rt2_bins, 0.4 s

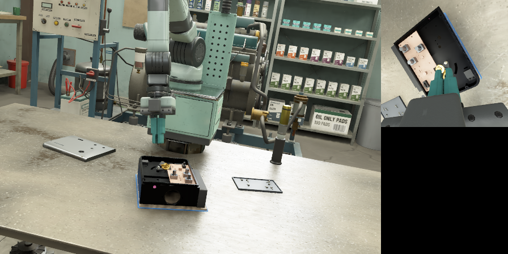R 435 10 149, 28 19 -94, 0 -98 -20, 6. Camera 1536 284 501, -95 -16 -26, -20 97 14

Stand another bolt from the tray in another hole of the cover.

0 125 53 128 132 158 67 255
